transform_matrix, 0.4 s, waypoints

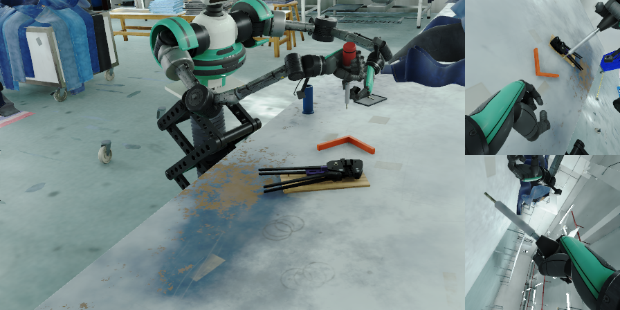R 749 -14 273, 92 30 -24, -26 95 20, 0, tips 37 65 102, 20 34 73, 5 32 73, -8 28 70, -21 27 69. L 543 165 124, -63 -71 -32, -73 40 55, 4, tips 17 -33 106, 18 -61 108, 6 -44 74, -10 -41 66, -21 -39 60. Base. Camera 1503 -1265 720, -67 61 -43, 70 71 -9
right matrix: -0.287 -0.258 0.923 0.749 0.123 0.945 0.302 -0.014 -0.950 0.200 -0.239 0.273; gripper: 0.000; thumb: 0.037 0.065 0.102; index: 0.020 0.034 0.073; middle: 0.005 0.032 0.073; ring: -0.008 0.028 0.070; little: -0.021 0.027 0.069
left matrix: 0.263 -0.733 -0.627 0.543 -0.582 0.398 -0.709 0.165 0.770 0.551 -0.322 0.124; gripper: 0.004; thumb: 0.017 -0.033 0.106; index: 0.018 -0.061 0.108; middle: 0.006 -0.044 0.074; ring: -0.010 -0.041 0.066; little: -0.021 -0.039 0.060
base: 0.000 0.000 0.000

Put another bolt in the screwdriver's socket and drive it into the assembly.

right matrix: -0.186 -0.119 0.975 0.802 -0.044 0.993 0.113 -0.072 -0.982 -0.022 -0.190 0.264; thumb: 0.034 0.073 0.097; index: 0.021 0.044 0.052; middle: 0.005 0.043 0.055; ring: -0.010 0.040 0.050; little: -0.022 0.040 0.048
left matrix: -0.006 -0.691 -0.723 0.538 -0.702 0.517 -0.489 0.205 0.712 0.505 -0.488 0.125; gripper: 0.000; thumb: 0.018 -0.034 0.107; index: 0.018 -0.060 0.108; middle: 0.006 -0.044 0.070; ring: -0.011 -0.041 0.064; little: -0.021 -0.039 0.056
